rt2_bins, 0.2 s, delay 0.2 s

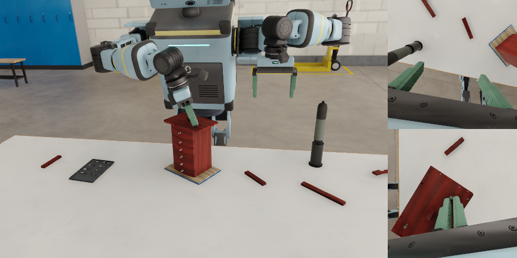R 523 87 207, -6 33 -94, 97 25 3, 6. L 419 334 273, 0 0 -100, 1 -100 0, 106. Base. Camera 1452 287 575, -90 -20 -38, -20 98 -4

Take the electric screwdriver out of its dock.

0 128 128 128 128 128 128 255 123 156 129 128 128 142 56 128 128 128
